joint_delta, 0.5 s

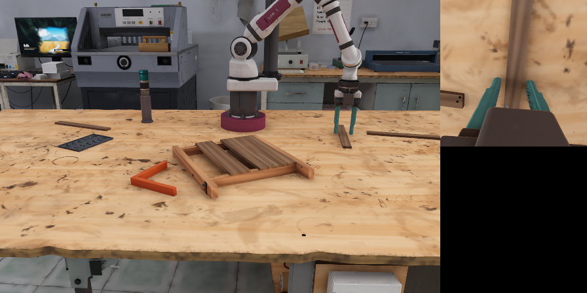R joints -71 40 114 -9 30 75, 119 346 20, 1 0 -100, -17 -99 0, 40. Camera 1349 -32 384, -94 -4 -33, -4 100 -1

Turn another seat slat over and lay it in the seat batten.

R427504508519488563500
